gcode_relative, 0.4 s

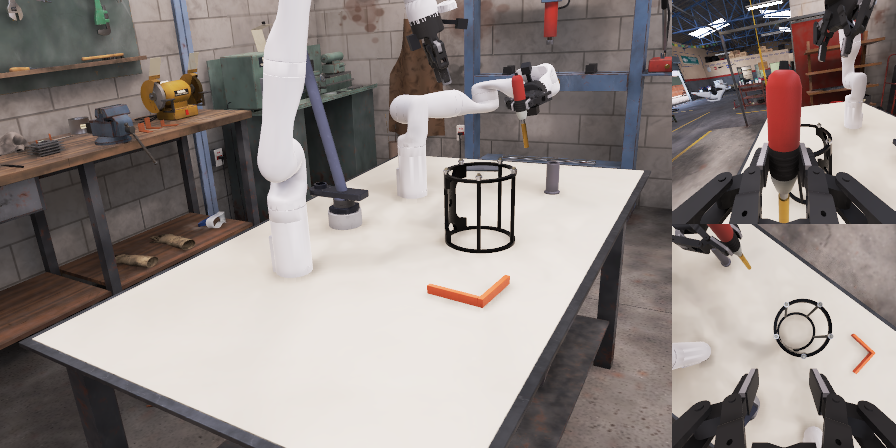R 306 29 428, 23 17 -96, 60 -80 0, 56. L 434 268 317, 6 -99 -8, -99 -5 -15, 30. Camera 917 -1345 588, -54 77 -34, 83 55 -8

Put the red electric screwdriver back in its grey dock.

T2 G91 G1 X10.7 Y78.2 Z-22.3 A-2.8 B-3.6 C11.4 S20.5
